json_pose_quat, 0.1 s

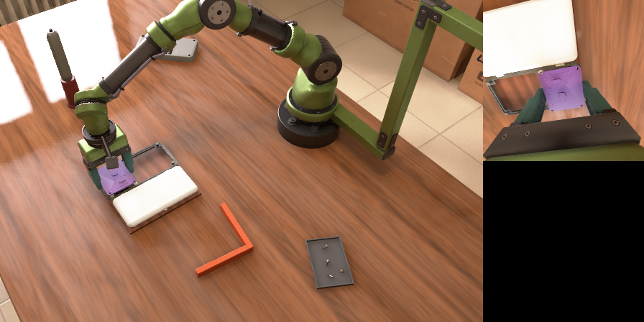R 505 -124 39, 0 0 -100, 100 0 0, 71. Camera 687 625 912, -39 -52 -76, -80 59 0
{"arm": {"position": [0.505, -0.124, 0.039], "rotation": [0.002, -0.707, -0.707, 0.000], "gripper": 0.071}}

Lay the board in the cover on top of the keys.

{"arm": {"position": [0.503, -0.124, 0.037], "gripper": 0.066}}
